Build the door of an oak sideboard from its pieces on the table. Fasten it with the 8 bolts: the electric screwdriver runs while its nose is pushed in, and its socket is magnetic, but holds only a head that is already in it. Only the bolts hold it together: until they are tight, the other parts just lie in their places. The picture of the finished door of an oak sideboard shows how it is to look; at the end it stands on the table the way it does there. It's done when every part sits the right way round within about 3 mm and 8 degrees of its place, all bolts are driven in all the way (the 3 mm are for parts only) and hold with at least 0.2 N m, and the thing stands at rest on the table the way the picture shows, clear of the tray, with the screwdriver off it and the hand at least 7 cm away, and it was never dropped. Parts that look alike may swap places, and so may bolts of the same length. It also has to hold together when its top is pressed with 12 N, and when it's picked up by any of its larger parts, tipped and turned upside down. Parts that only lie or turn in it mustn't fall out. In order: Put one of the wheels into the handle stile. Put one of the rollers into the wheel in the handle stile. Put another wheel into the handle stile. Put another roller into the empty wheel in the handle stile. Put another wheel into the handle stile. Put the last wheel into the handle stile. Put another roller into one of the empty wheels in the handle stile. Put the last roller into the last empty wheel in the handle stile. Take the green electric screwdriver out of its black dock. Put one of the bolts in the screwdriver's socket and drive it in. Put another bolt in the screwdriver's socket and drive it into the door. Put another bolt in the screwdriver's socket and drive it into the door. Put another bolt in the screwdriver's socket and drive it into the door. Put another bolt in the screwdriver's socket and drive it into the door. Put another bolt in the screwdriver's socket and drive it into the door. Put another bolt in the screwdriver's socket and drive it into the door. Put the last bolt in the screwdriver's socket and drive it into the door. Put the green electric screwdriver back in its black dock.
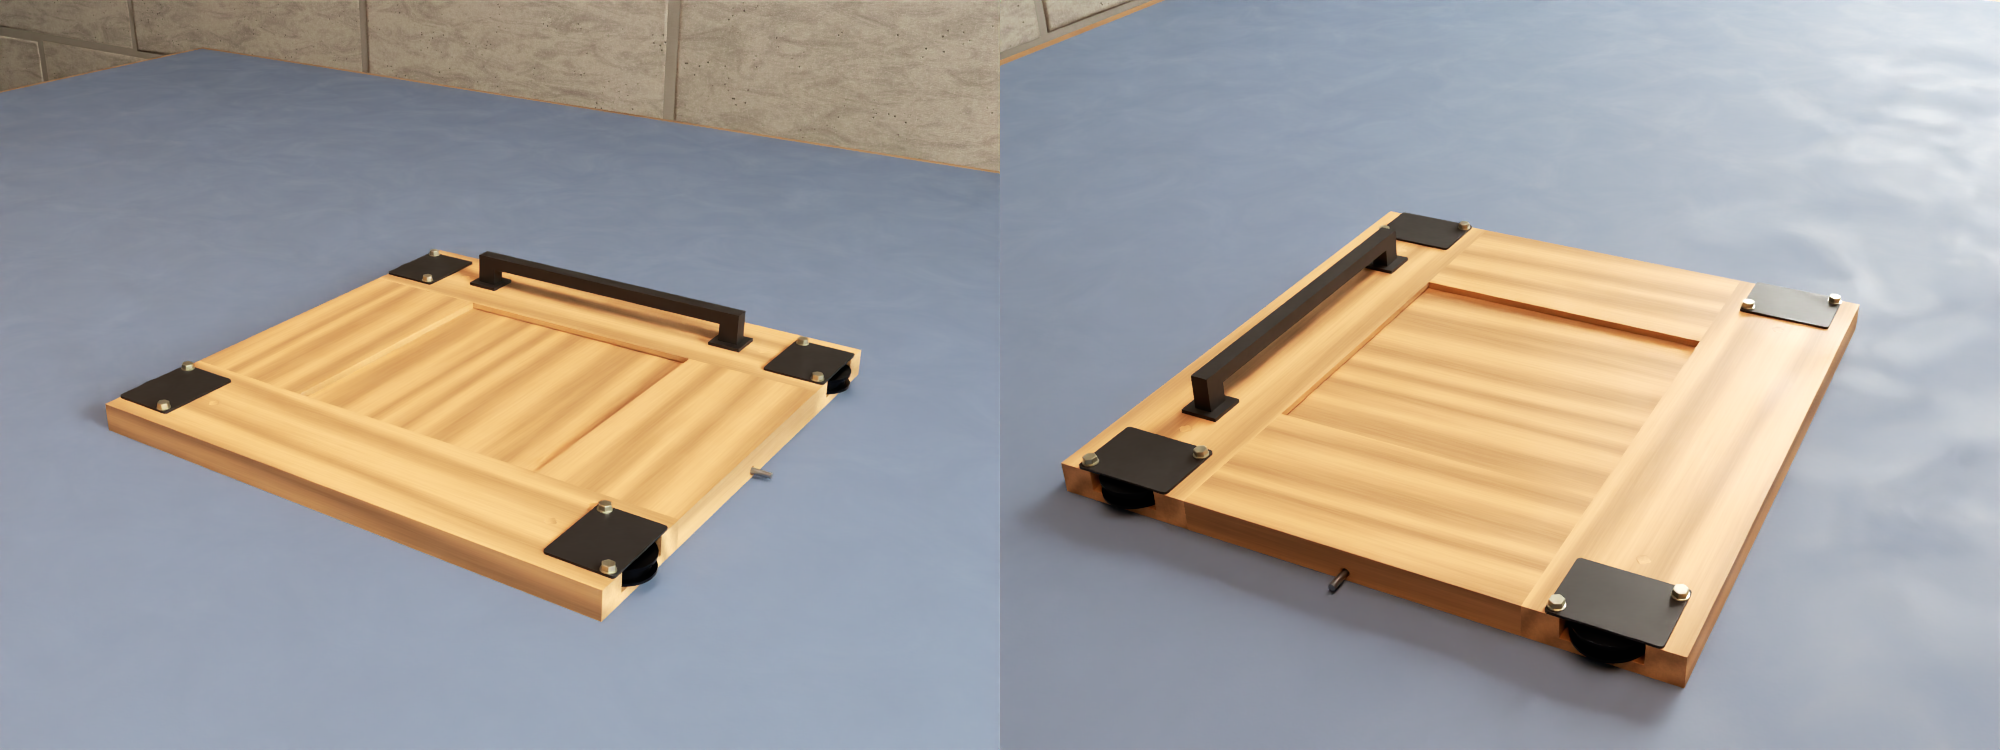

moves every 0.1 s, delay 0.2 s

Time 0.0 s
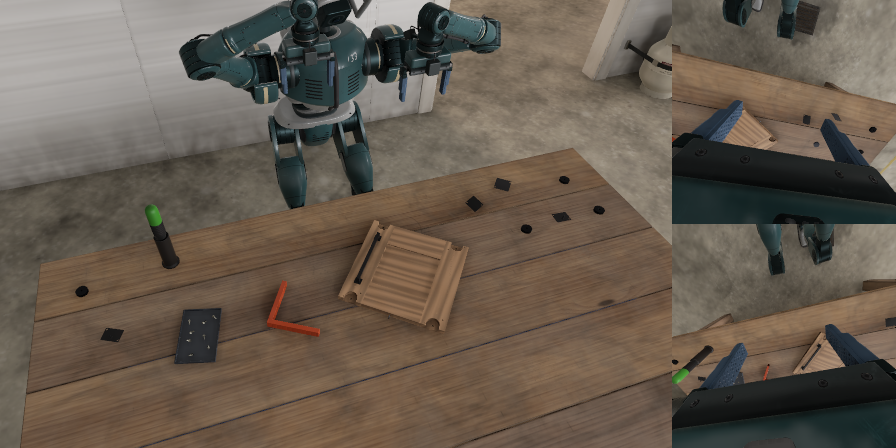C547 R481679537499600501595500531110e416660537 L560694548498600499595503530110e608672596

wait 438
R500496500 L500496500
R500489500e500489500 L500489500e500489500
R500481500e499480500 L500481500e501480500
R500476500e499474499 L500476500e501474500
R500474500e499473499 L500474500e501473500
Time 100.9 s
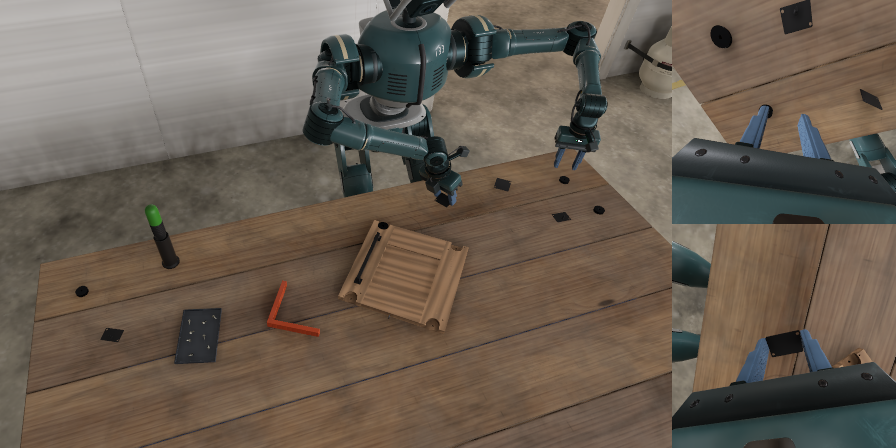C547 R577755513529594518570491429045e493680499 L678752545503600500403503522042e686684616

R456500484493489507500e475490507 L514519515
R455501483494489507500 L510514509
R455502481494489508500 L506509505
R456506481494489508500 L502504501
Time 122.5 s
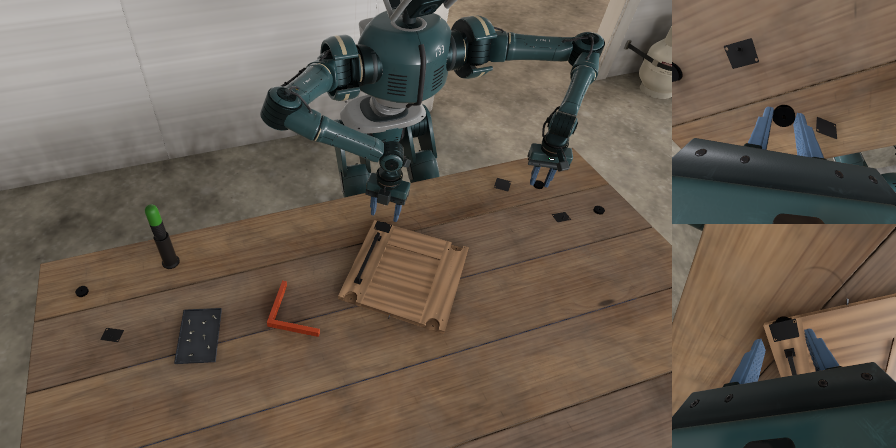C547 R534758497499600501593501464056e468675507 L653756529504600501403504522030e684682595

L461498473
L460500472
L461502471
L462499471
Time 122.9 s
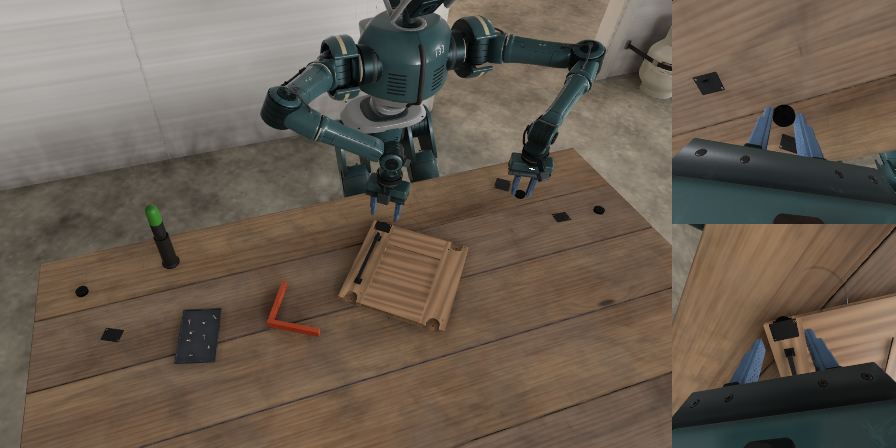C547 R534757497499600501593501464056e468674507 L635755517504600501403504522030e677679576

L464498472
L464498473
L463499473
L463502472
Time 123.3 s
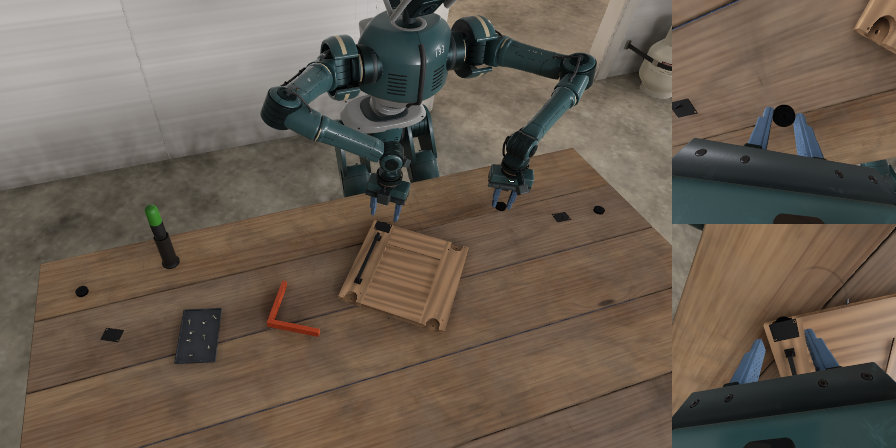C547 R534758497499600501593501464056e468674507 L617755503504600501403503522030e662680556

L463506473
L463510475
L465512477
L471512481
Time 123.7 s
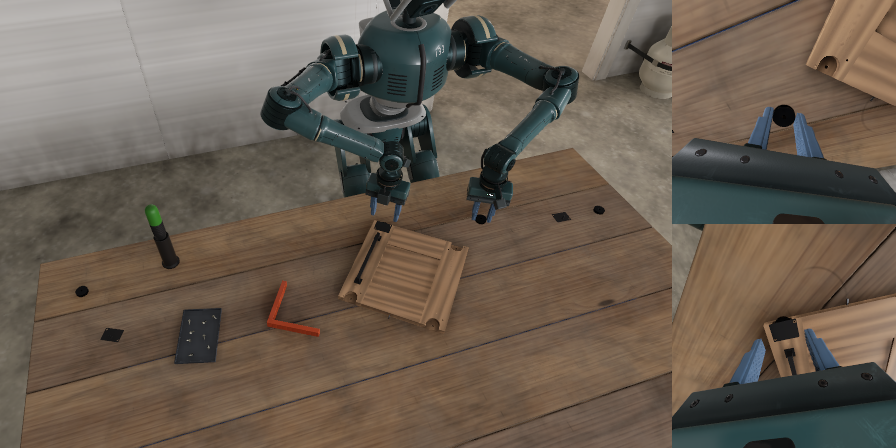C547 R534758497499600501593501464056e468674507 L600758491504600501403503522030e647684544

L478511485
L486509490
L491506494
L496503497
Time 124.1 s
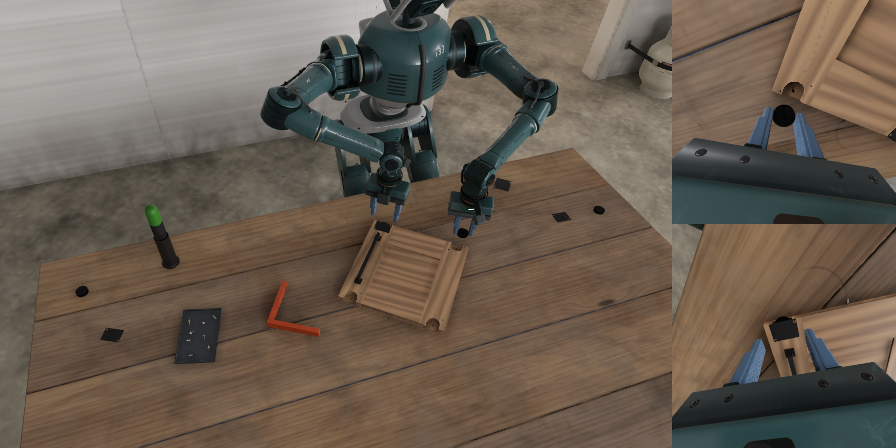C547 R534758497499600501593501464056e468674507 L590762485504600501403503522030e637687539

hold
hold
hold
hold
hold
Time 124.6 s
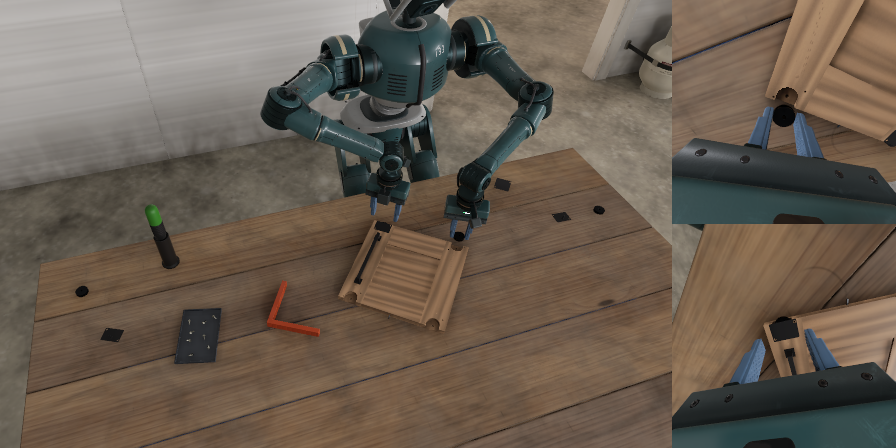C547 R534758497499600501593501464056e468674507 L588763484503600500403503522030e634689538

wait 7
L500502500
L500504500
L501508500
L501511499
L500511498
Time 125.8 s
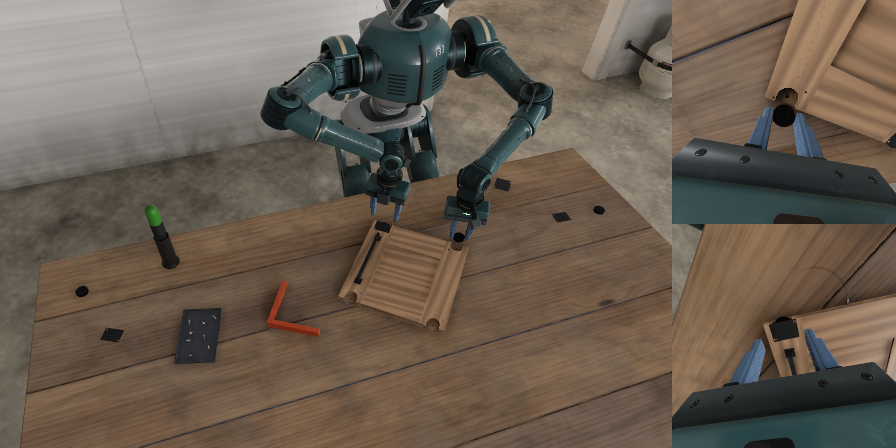C547 R534758497499600501593501464056e468674507 L589764484503600501403503522030e634689538

L499508497
L498505496
L498503495
L498501494
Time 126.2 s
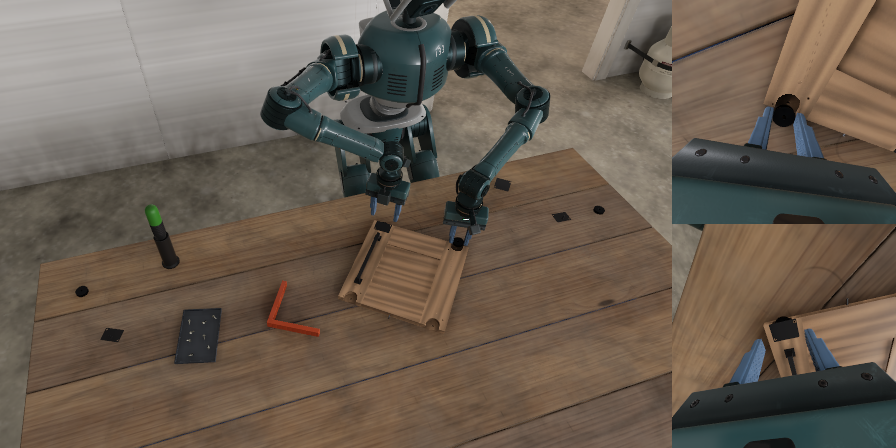C547 R534758497499600501593501464056e468674507 L589769483503600501403503522030e633692538

L498500494
L498500495
L498500496
L499500497
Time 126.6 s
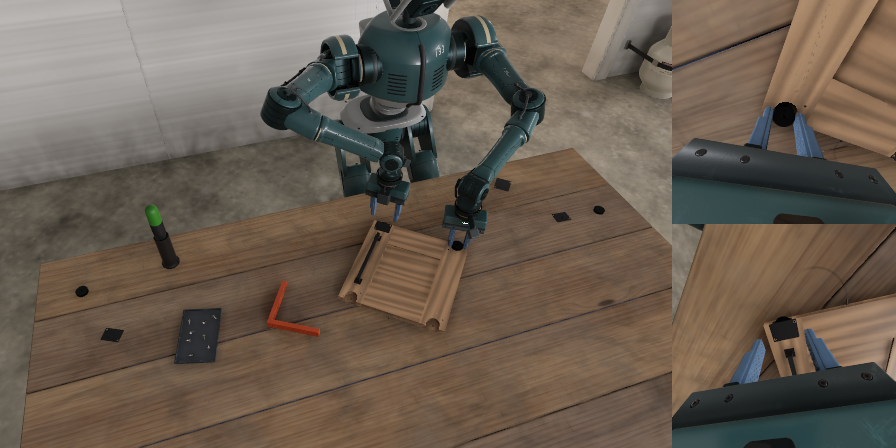C547 R534758497499600501593501464056e468674507 L588769480503600501403503522030e629693537

hold
hold
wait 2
L500500500500500500514
L500500500500500500508
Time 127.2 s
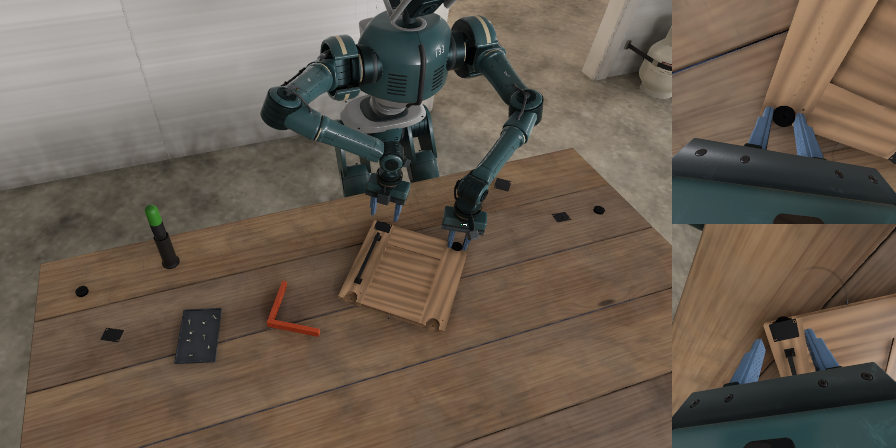C547 R534758497499600501593501464056e468674507 L587769479503600501403503522030e628693537

hold
hold
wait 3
L500496500
L500491501
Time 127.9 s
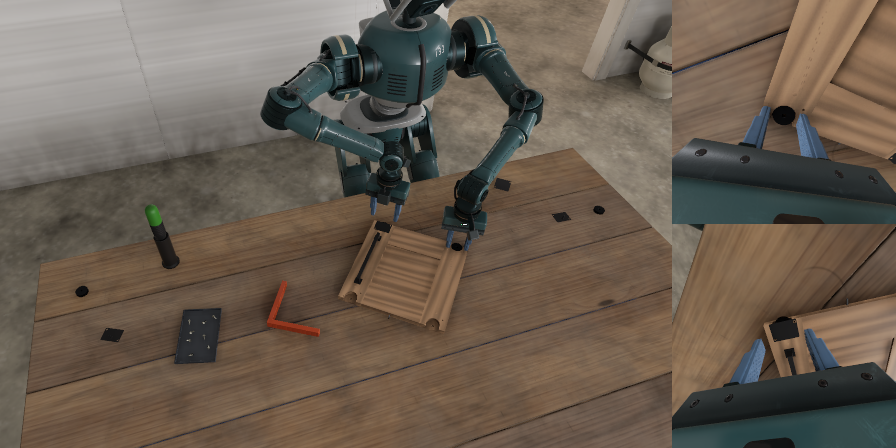C547 R534758497499600501593501464056e468674507 L587769479503600501403503522038e628693537

L500483501
L499478500
L499480500
L500486501
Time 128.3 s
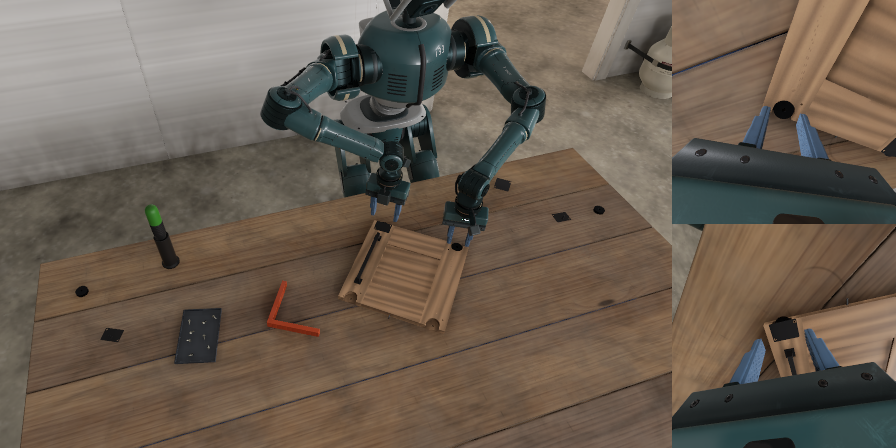C547 R534758497499600501593501464056e468674507 L587764480503600500403503522038e629691537

L501493501
hold
hold
hold
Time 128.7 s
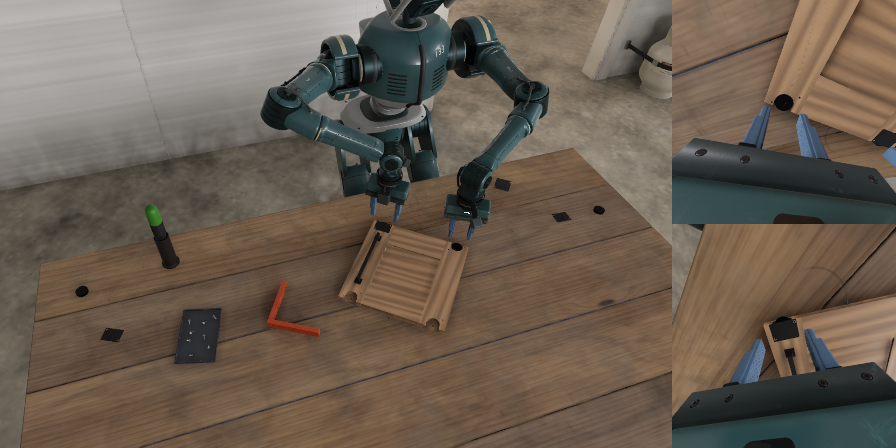C547 R534758497499600501593501464056e468674507 L587759480503600500403503522038e630688537

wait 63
L501499500500500500480
L505496501
L511493503
L519490506
L527489510
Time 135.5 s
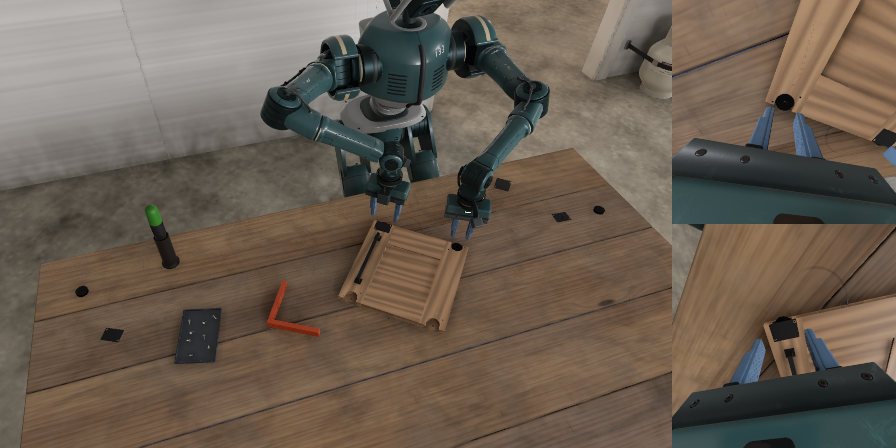C547 R534758497499600501593501464056e468674507 L588758480504600501403503522024e631687537

L536489513e533487515
L542490514
L544494515
R500500500 L545496516
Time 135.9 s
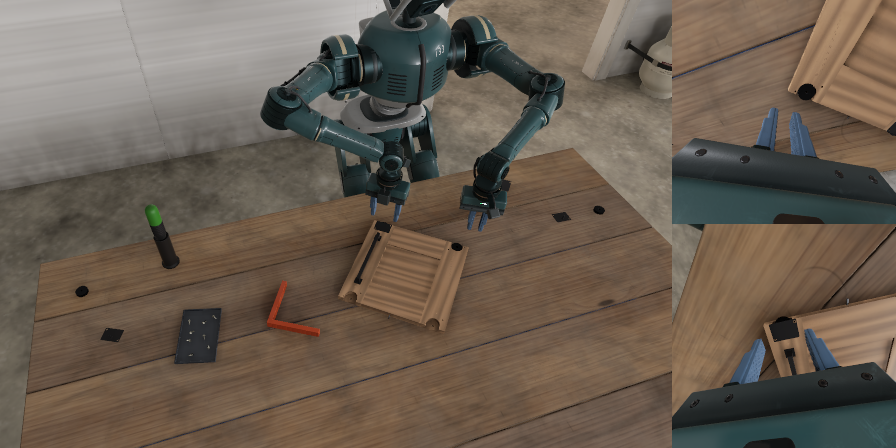C547 R534757497500600501593501464056e468674507 L600753484504600500403503522018e642683542

L547498517500500500500
L548500518
L546502518
L544503517
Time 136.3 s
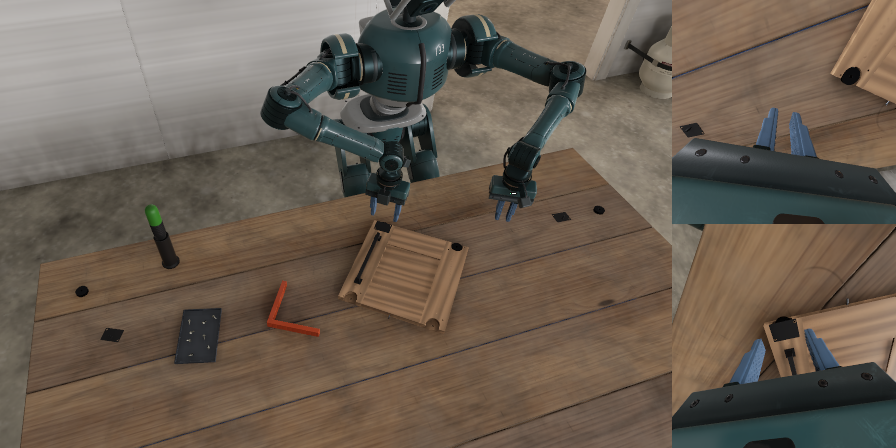C547 R534758497499600501593501464056e468674507 L620751491503600500403503522018e658681552

L544504516
L543505516
L544506516
L543506515
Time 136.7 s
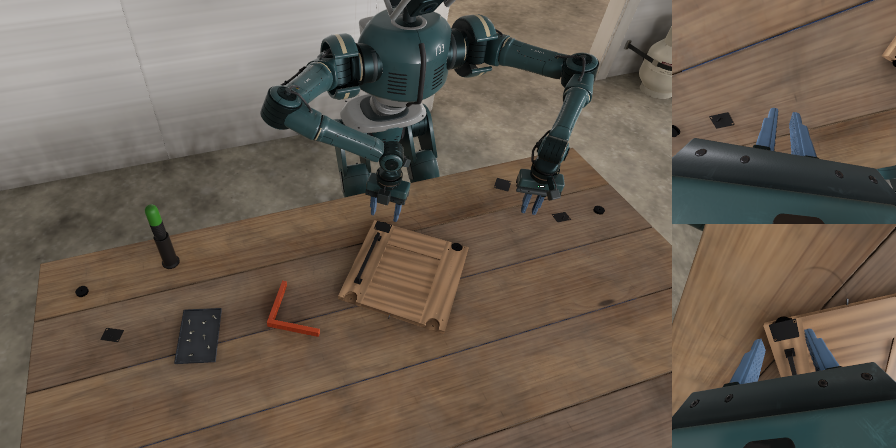C547 R534757497500600501593501464056e468674507 L640753499503600500403503522018e670681564

L543509515e513502523
L541513515
L536514513
L528514510
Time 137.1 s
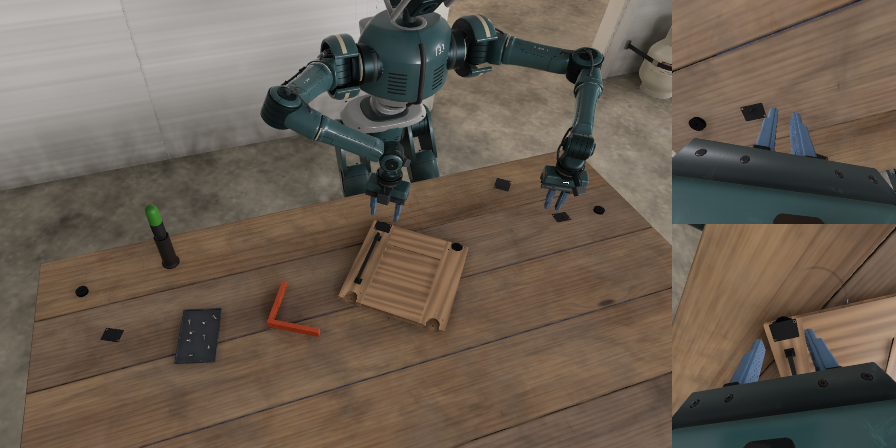C547 R534757497500600501593501464056e468674507 L659756506503600500403503522018e677683575

L518513506500500500500
L510509504
L505504501
L501501500
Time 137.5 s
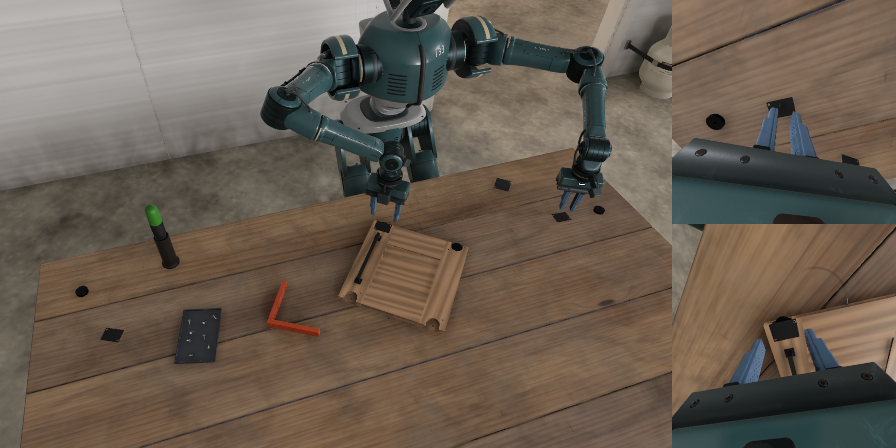C547 R534757497500600501593501464056e468674507 L671762510503600500403503522018e680686580

hold
hold
hold
L500500500
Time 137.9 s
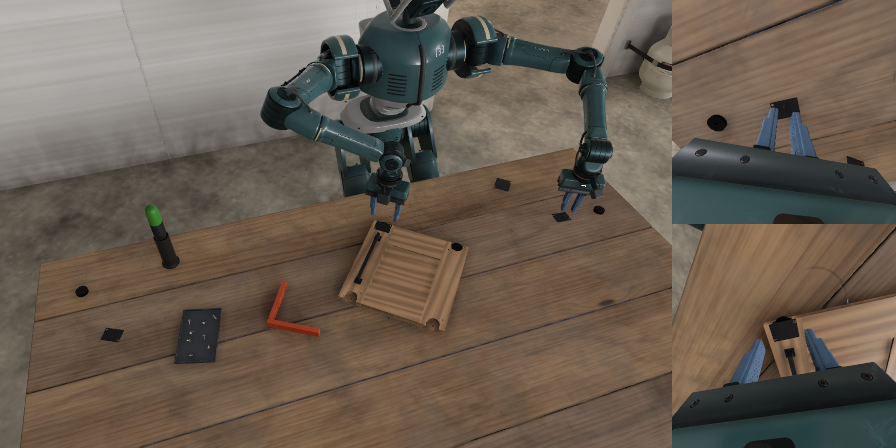C547 R534757497499600501593501464056e468674507 L673763510503600500403503522018e680686581

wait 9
L500503500
L500507500
L499512501
L498516501
L499515500
